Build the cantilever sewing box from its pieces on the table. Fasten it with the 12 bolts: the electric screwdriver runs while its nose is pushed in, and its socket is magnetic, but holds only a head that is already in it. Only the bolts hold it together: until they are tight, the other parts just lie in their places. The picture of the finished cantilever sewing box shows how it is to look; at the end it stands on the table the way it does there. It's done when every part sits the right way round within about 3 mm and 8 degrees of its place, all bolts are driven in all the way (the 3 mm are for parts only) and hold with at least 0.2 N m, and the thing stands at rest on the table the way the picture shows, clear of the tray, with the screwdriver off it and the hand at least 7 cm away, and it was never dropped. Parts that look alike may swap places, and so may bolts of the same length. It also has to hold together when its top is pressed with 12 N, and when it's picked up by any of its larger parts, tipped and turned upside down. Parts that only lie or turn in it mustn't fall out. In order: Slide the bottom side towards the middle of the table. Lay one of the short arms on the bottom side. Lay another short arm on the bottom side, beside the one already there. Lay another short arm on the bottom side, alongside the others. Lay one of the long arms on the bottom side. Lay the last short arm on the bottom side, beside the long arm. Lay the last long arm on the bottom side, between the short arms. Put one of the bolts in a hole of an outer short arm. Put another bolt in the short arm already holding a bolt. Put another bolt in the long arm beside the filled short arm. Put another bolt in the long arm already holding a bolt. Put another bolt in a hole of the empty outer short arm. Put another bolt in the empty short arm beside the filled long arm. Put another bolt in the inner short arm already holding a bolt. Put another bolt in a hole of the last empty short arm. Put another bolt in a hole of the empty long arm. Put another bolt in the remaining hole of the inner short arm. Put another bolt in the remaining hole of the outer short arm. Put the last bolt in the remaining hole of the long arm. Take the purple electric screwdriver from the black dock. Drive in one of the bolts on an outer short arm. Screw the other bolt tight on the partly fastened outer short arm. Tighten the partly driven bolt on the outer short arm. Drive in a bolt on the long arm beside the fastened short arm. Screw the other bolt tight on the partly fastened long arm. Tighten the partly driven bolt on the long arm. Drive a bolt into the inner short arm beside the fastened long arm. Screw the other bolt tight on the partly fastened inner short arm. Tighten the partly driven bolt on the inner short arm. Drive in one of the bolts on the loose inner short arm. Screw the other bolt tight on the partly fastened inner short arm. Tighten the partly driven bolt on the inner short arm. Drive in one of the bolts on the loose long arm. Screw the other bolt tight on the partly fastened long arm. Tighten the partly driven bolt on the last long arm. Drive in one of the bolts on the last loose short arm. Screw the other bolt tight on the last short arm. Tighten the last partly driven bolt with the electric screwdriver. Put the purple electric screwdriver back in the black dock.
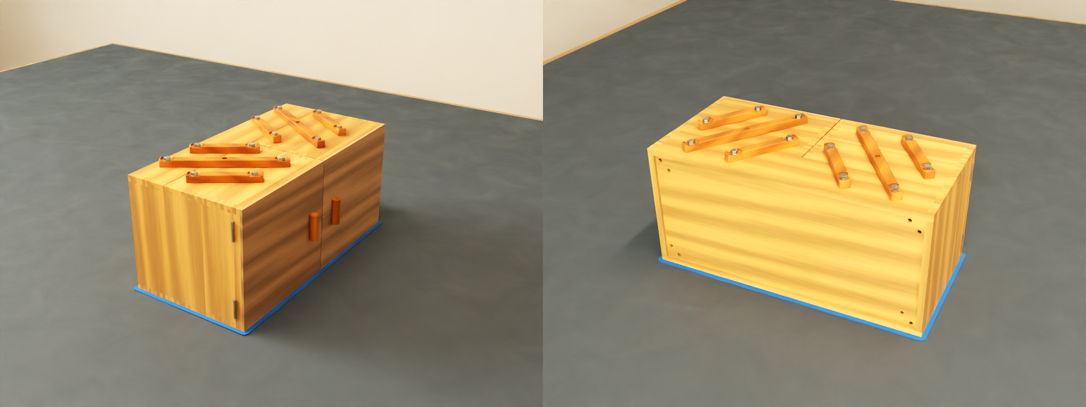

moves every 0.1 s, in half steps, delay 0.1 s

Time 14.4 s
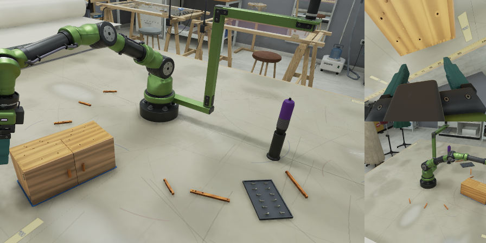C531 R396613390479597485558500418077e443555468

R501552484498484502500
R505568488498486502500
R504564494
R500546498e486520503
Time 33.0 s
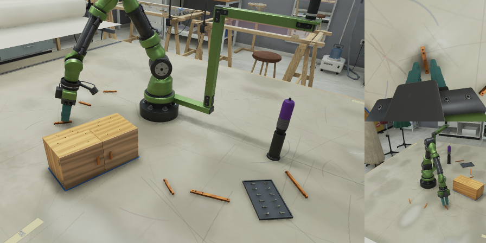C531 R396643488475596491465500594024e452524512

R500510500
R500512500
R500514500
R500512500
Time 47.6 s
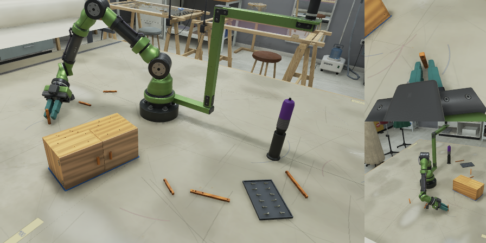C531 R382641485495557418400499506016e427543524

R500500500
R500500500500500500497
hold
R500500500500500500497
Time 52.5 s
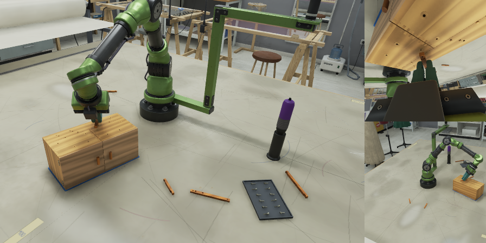C531 R443613442492582556401500486008e479532472

R502504498
R500504500
R500506502
hold
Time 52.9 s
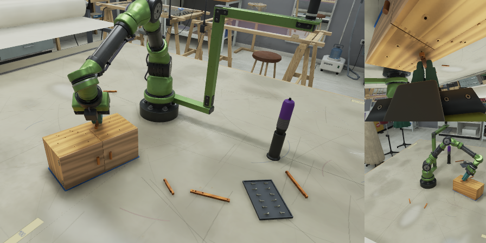C531 R443614442492582556401500486008e479533472

R500504500
hold
R500502500
R500502500
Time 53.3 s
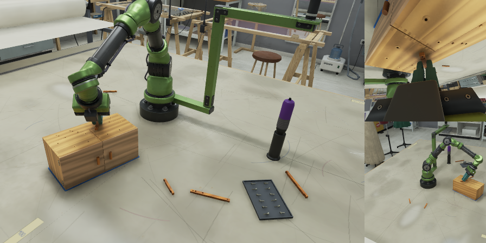C531 R443615442492582556401500486008e479533472

hold
R500502500
R500502500
R500502500
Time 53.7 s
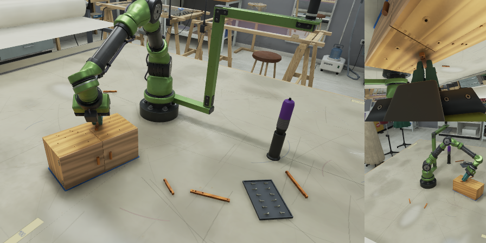C531 R443615442492582556401500486008e479533472

R500502500
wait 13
R500500502
hold
R500502502
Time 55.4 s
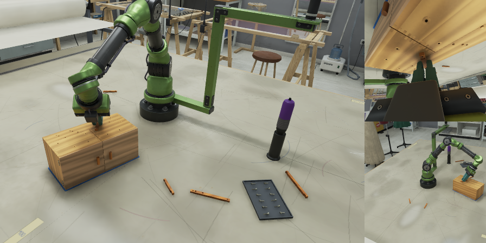C531 R443616442492582556401500486008e479533471

R500502502
hold
R500504502
hold
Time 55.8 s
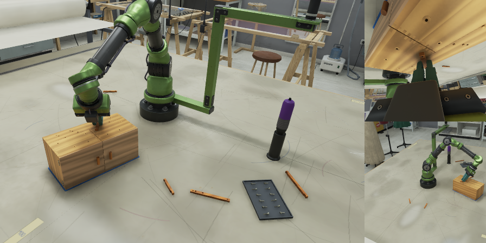C531 R443616442492582556401500486008e479533472

R500504500
hold
R500504500
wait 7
R500502500
R500500500500498500511
hold
hold
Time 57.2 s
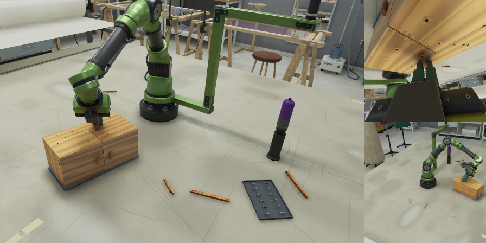C531 R443616442492582556401500486008e479533472

hold
hold
R500498500
hold
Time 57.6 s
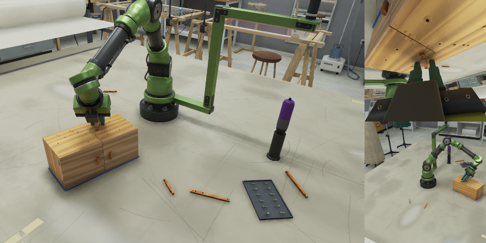C531 R443616442492582556401500486019e479533472

hold
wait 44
R500498500500500500505
R504484496
R510468492498500498514
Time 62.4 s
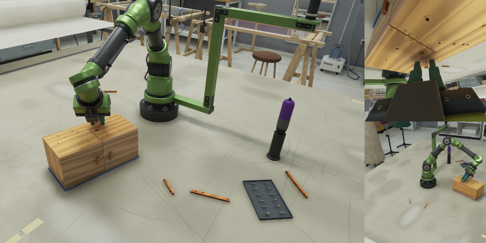C531 R443615442492582556401500486019e479533472

R525458477490496499500
R542454464484492497516
R556460453480490497500
R561472449480490495516
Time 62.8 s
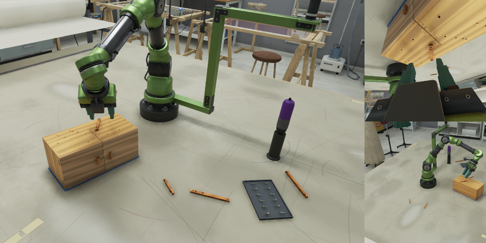C531 R450606437491587549402500482049e481530476

R569482446478488495500
R573490448476488493510
R577502448476488493500
R577514448478490493508
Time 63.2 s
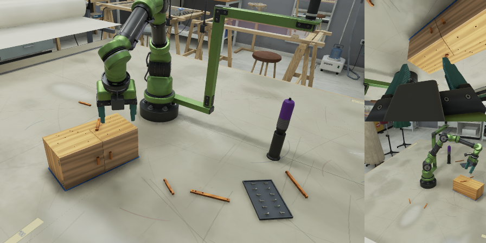C531 R465603425491594533404500473073e485527479

R576526452478490493500
R574536458478490493506
R574540464478490493500
R578542466480490491505
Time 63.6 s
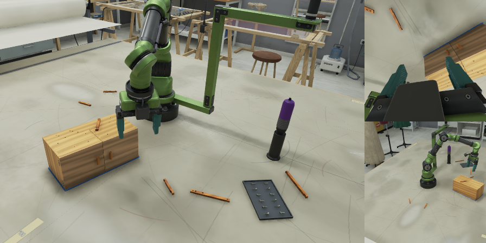C531 R481609416494598517406500466087e488527479

R575540470482490491500
R567538473482490493500
R553530477486492493500
R535522482490496495500
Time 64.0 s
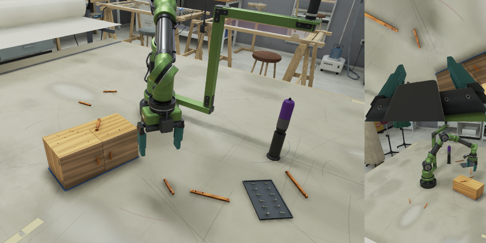C531 R496617409499600503409500459092e491528478

R518512491
hold
R500500500
R500500500
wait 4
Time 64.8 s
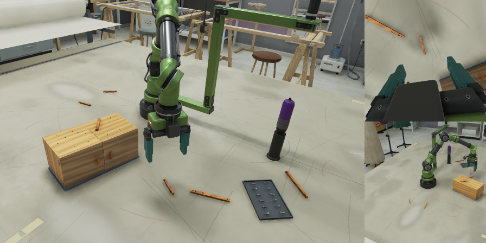C531 R500620408500600500409500458092e492529477

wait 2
R500502500500502500500
R502508502500512500500
R504516506500524500500
R506524510500540500500
R509532514500550500500
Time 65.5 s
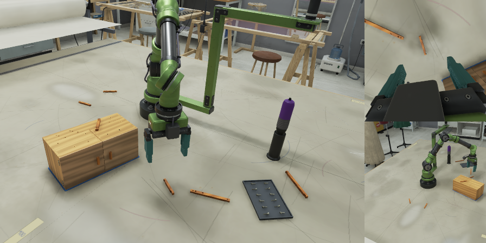C531 R500621408500600500406500467092e493529477

R509540516500556500500e524504499
R511544517500556500500
R511550517500552500500
R511550517500546500500
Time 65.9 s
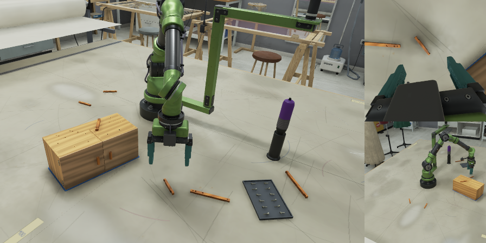C531 R502629411501600500400501506092e497530476

R511540517500534500500
R509528514500520500500
R504514506498508500500
hold
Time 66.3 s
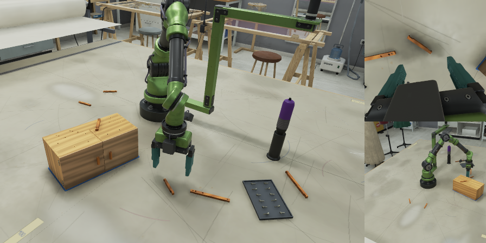C531 R504638415500600500405500531092e500532475

R500498500500500500500
hold
hold
hold
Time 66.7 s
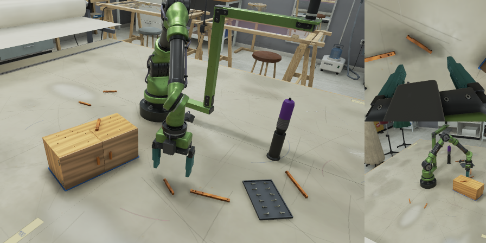C531 R504639415500600500405500532092e501531475

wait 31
R500500500500500500496
R500500496496494502500
R500500492490486503495
R499496486480474505495
R499494478470462506500
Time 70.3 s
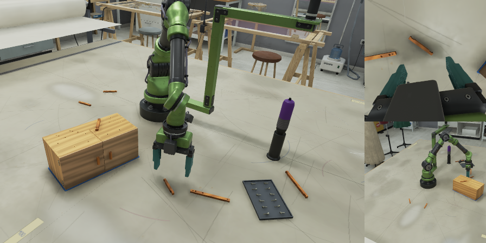C531 R504638414499600494403501525083e501531476

R499492474466456504495
R499492474464454502500
R501492474462452498495
R499492474464452494500
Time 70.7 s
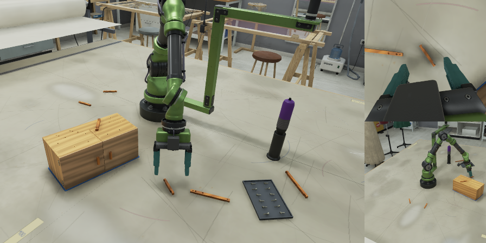C531 R504637409503595470400500492073e497527480

R497498478468458492495
R497506480472464491500
R497514484476468493495
R497522488484478493500
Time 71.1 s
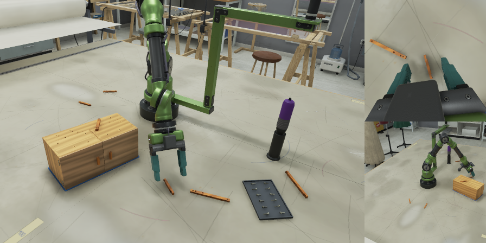C531 R503637404519585452407500463063e481527479

R500526494490488495495
R502518498
R500508500500498500495
hold
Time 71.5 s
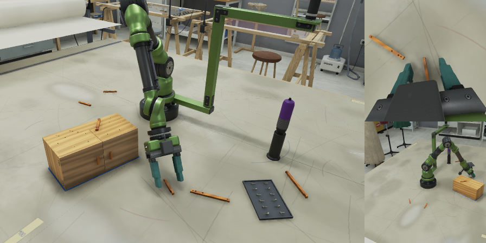C531 R503641403526582448410500456053e469532475

R500500500500500500495
hold
R500500500500500500495
hold
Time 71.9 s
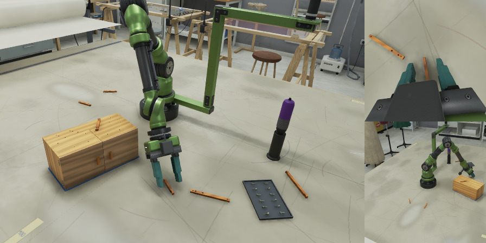C531 R503642403526582448411500455043e469532475

R500500500500500500495
hold
R500500500500500500495
R500502500
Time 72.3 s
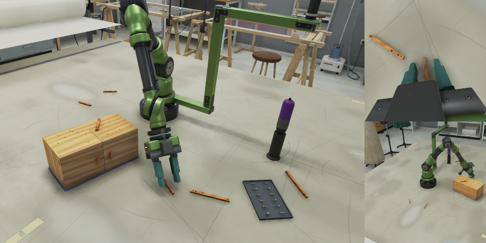C531 R503642403526582448411500455033e469532475

R502508500500502500496
R502512500
R500512500500500500496
R498512500
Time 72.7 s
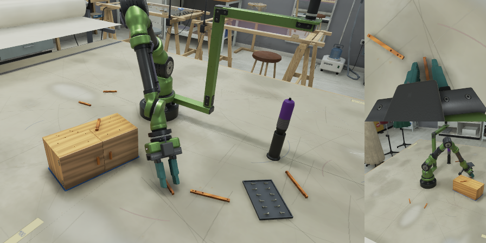C531 R504643403525582448410500456025e469533474

R500510500500500500496
R500508502
R500508500500500500497
R500506500
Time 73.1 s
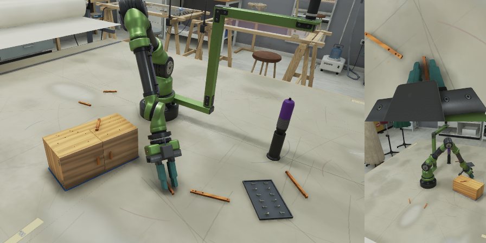C531 R503645403525582448410500456018e469534472

R500506498
R500506498500500500496
hold
R498506498500500500496
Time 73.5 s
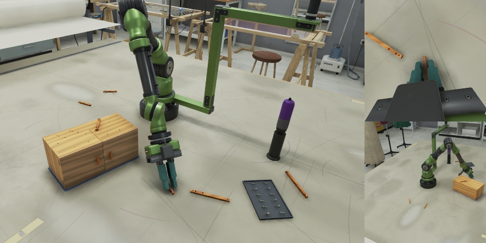C531 R504645403526582448410500455015e469535472

hold
R500506498500502500497
hold
R502506500500500500497
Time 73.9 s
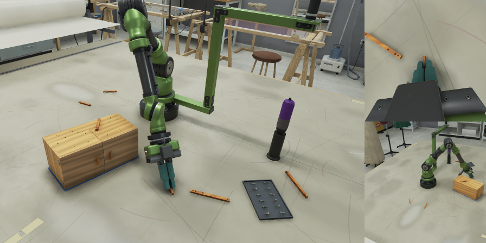C531 R503645403525582448410500456007e468535472

hold
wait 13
R502504500
R504490502502500502500
R510474505506500504500
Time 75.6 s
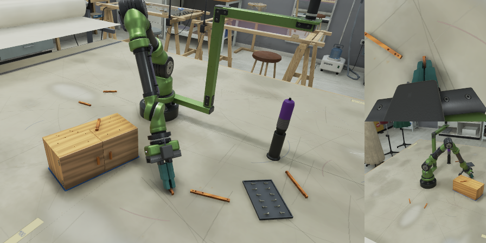C531 R503645403525582448410500456006e469535472

R523456515516502507500
R535450528527504511500
R548448536531504514500
R552450537535504516500
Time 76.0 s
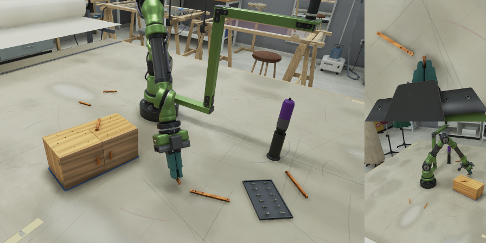C531 R509636407519590460410501457006e481528478

R552456537537506516500
R550462540539506518500
R550470546541506518500
R551476550543506518500
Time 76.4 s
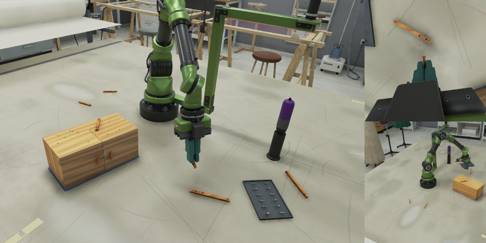C531 R520627415507599485408500461006e496525484

R547486550545504518500
R545494550545504518500
R543502550547506518500
R543510552549506518500e529554440
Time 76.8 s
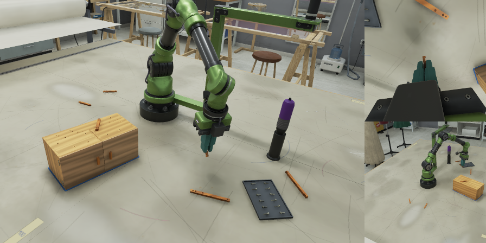C531 R531624426494598517407500464006e503530478

R539518552551506517500
R533522550551506517500e527568441
R533522550549504518500
R530524549549504516500e523578447
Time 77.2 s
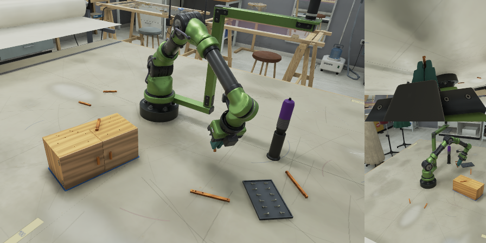C531 R538628437483584552405500468006e510542466

R530534549547506514500
R524544543541506512500
R518546531528502509500
R509540518516502505500
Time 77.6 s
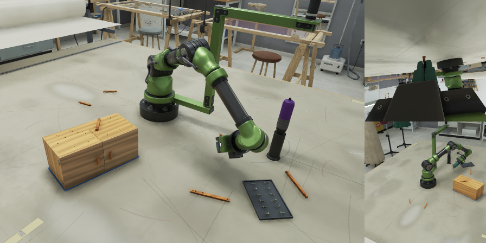C531 R544636446477561576404500471006e516559456

R504524508
hold
hold
hold
hold
